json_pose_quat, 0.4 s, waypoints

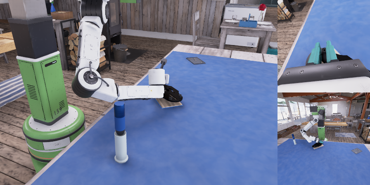R 606 194 64, -18 88 -45, 98 20 0, 18. Base. Camera 951 -876 557, -37 81 -46, 91 41 0
{"arm": {"position": [0.606, 0.194, 0.064], "rotation": [0.406, -0.540, -0.659, -0.332], "gripper": 0.018}, "base": [0.000, 0.000, 0.000]}

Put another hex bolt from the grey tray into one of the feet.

{"arm": {"position": [0.606, 0.194, 0.067], "rotation": [0.405, -0.540, -0.659, -0.332], "gripper": 0.028}}
